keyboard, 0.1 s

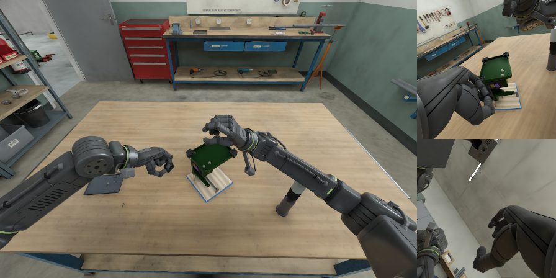R -16 266 292, -100 0 0, 0 -94 -34, 25, tips 13 13 90, 13 65 91, 5 36 62, -9 33 56, -18 33 50. L -126 417 293, 38 92 -8, -47 12 -87, 0, tips 15 -32 90, 16 -46 91, 6 -38 53, -8 -36 47, -18 -35 43. Base. Camera 668, 0 69 72, 100 0 0

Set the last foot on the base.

L> d5 r8 s1 k1 l4
